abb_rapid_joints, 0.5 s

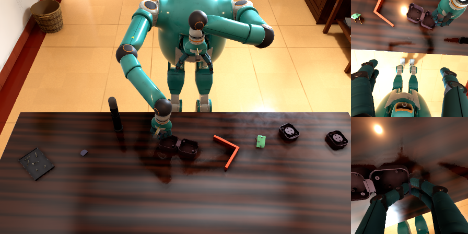R joints 105 42 -88 59 -80 85 -34, 603 -169 820, -13 -8 -99, -29 -95 11, 0, tips 0 -8 144, 12 9 146, -12 9 146. L joints 122 35 -58 89 -76 109 -5, 439 -21 1084, 0 0 -100, 0 -100 0, 126, tips 0 75 145, 12 -74 147, -12 -74 147. Torso joints 419. Base. Camera 1407 -114 1935, -64 1 -77, 1 100 1
T_ROB_R: MoveAbsJ [105.5,41.5,-88.5,58.9,-80.4,84.9,-33.6], vmax, fine, tool0;
T_ROB_R: g_MoveTo 0.0;
T_ROB_R: Set_thumb [0.0,-8.2,144.4];
T_ROB_R: Set_index [11.5,8.6,146.1];
T_ROB_R: Set_middle [-11.5,8.9,146.0];
T_ROB_L: MoveAbsJ [121.7,35.4,-57.6,89.2,-76.3,109.4,-4.9], vmax, fine, tool0;
T_ROB_L: g_MoveTo 126.1;
T_ROB_L: Set_thumb [0.0,75.1,145.5];
T_ROB_L: Set_index [11.5,-74.1,146.5];
T_ROB_L: Set_middle [-11.5,-74.1,146.5];
Set_torso [418.9];
Set_base [0.0,0.0,0.0];

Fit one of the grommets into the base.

T_ROB_R: MoveAbsJ [105.1,41.1,-88.6,58.2,-80.5,84.6,-34.0], vmax, fine, tool0;
T_ROB_R: Set_thumb [0.0,-2.7,142.4];
T_ROB_R: Set_index [11.5,3.0,144.1];
T_ROB_R: Set_middle [-11.5,4.1,144.1];
Set_base [0.1,0.1,0.0];
